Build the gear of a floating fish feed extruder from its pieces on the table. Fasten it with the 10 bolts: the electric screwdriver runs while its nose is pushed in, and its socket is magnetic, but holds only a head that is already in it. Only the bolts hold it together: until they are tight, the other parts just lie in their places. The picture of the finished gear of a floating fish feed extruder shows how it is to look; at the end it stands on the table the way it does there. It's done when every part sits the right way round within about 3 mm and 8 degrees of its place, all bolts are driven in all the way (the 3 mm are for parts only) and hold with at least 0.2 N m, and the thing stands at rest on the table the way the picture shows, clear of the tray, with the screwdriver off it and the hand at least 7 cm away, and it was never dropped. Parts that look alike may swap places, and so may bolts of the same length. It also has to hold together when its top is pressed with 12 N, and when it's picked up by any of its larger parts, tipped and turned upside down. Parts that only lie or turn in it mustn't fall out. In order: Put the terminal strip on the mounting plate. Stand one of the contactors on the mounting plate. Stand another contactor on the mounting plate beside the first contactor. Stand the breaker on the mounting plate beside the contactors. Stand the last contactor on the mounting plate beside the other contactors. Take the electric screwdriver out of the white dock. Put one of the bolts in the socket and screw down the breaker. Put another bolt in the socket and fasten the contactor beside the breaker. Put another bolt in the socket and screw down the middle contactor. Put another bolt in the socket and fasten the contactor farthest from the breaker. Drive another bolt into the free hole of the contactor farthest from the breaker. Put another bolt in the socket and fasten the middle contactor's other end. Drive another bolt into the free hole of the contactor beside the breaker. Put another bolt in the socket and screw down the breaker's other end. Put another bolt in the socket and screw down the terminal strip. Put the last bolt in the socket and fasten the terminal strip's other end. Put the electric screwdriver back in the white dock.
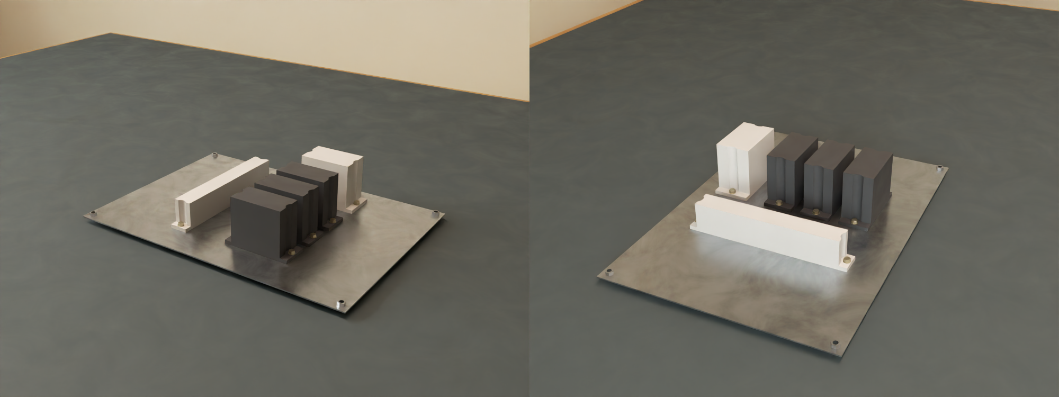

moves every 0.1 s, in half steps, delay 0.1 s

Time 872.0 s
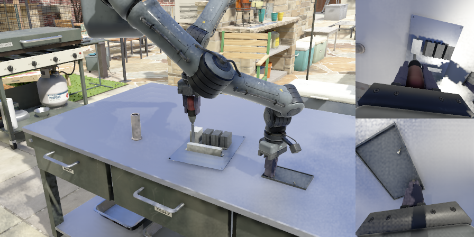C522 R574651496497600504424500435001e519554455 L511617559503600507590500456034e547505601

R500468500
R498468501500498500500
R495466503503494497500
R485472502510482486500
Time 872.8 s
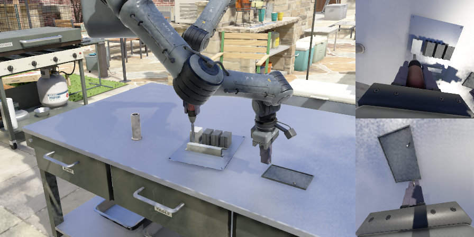C522 R568639497515597518446523419001e503552432 L511617559503600507590500457034e547505601

R464492505514458454500
R460490504510458453500
R460488504509460451500
R460490504507462448500
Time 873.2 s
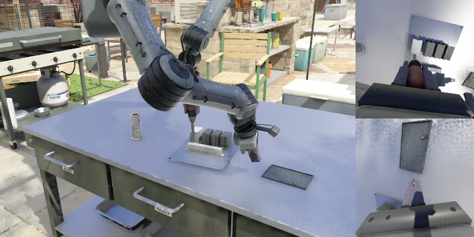C522 R560637498538586535486543411001e486548418 L511617559503600507590500456034e547505601

R460492502504466447500
R463490499500468444500
R463488499498470444500
R461486498496474443500
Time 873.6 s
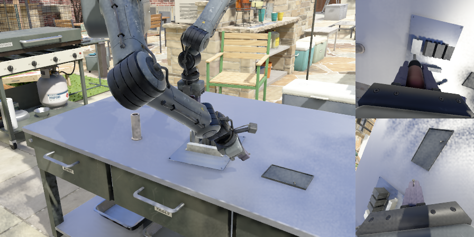C522 R551634498557565549527541413001e474545413 L511617559503600507590500456034e547505601

R459486499495478441500
R459488498494480438500
R460490496492482438500
R460486496489486439500
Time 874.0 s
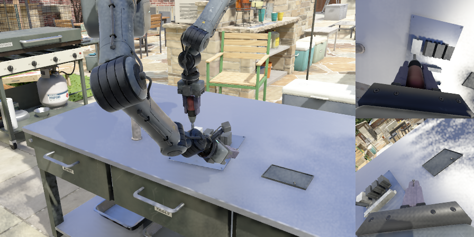C522 R542631498572539558556519419001e466549414 L511617559503600507590500456034e547505601

R461486498489490439500
R475488508490494444500
R495492519492498452500
R512496524495500472500
